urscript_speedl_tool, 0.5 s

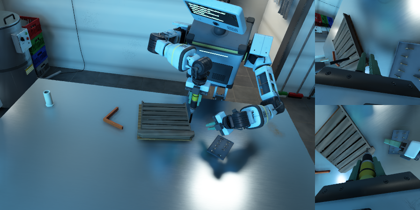R 239 714 930, 0 100 0, 93 0 -36, 32. L 343 855 905, -47 73 49, 52 68 -51, 11. Base. Camera 937, 5 63 78, 100 -7 0

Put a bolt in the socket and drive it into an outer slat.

speedl(in_tool([-0.001, 0.000, 0.000, 0.00, 0.00, 0.00]), a=5) # right
rq_move(221) # right
speedl(in_tool([-0.042, 0.070, -0.022, -0.67, 0.35, 1.42]), a=5) # left
rq_move(229) # left
set_base([0.000, 0.000, 0.000])
